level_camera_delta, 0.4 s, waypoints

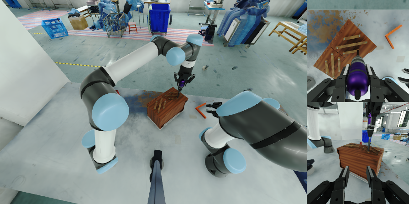R 396 603 398, -94 16 31, 32 0 95, 40. L 198 491 534, 0 100 -1, 99 0 -15, 35. Camera 856, 0 80 60, 100 0 0

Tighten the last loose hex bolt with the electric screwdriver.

R500500500500500500500 L500497500500500500490
